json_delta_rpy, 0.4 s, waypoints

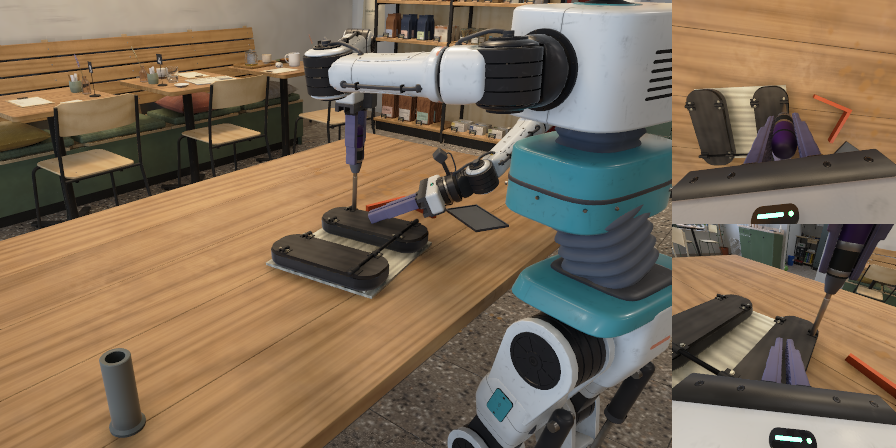R 470 137 59, 64 64 -43, 71 -71 0, 7. L 556 136 181, 1 0 -100, 50 -87 0, 32. Base. Camera -483 880 565, 76 -51 -40, -55 -83 0

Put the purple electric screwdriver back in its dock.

{"right": {"position": {"x": 0.0, "y": -1.7, "z": -6.8}, "rotation": {"roll": -0.7, "pitch": 0.9, "yaw": -0.2}, "grip": 0.07}, "left": {"position": {"x": -0.3, "y": -0.4, "z": 9.0}, "rotation": {"roll": -0.1, "pitch": 0.1, "yaw": 0.0}, "grip": 0.00}}
